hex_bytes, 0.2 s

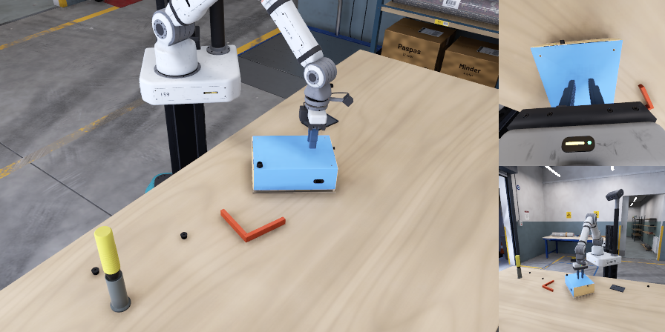R 184 844 1244, -3 100 0, 3 0 -100, 25. Base. Camera 978, 0 60 80, 100 0 0

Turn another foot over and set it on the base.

69C90476E7F67557E8BCA800800800
